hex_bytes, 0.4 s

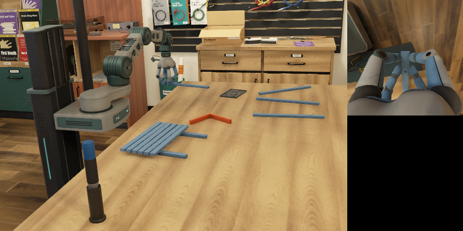R -70 625 2469, 0 100 0, 97 0 25, 31, tips 0 -24 157, 25 0 157, 0 26 157, -24 0 157. Base. Camera 1400, -2 32 95, 100 5 0

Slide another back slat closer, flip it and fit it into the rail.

7F97F477D7058FD7FBE6E800800800800800800800800800800800800800800800
